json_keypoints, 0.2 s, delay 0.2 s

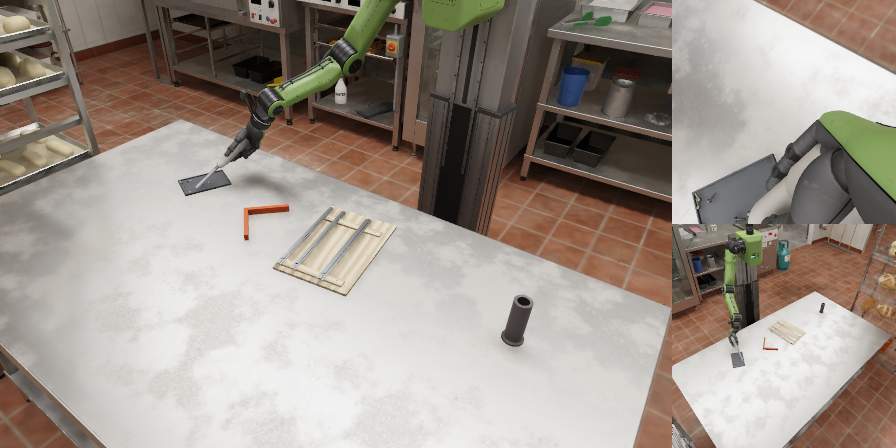R 552 -447 75, 85 -12 -52, -51 -47 -72, 21, tips 15 18 124, 25 52 125, 7 55 126, -10 43 56. Base. Camera 1325 784 845, -57 -57 -59, -70 71 0
{"arm": {"points": [450.8, -432.9, 137.6, 562.6, -437.3, 89.8, 541.9, -456.5, 60.4], "thumb": [15.0, 17.9, 124.4], "index": [25.2, 52.2, 125.3], "middle": [7.4, 55.0, 125.9], "ring": [-10.4, 43.5, 56.0]}, "base": [0.0, 0.0, 0.000]}

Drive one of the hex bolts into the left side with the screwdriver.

{"arm": {"points": [450.6, -432.7, 138.5, 558.7, -440.5, 85.4, 545.6, -452.7, 66.6], "thumb": [17.5, 36.8, 120.4], "index": [21.9, 42.8, 121.4], "middle": [5.3, 42.4, 119.4]}}
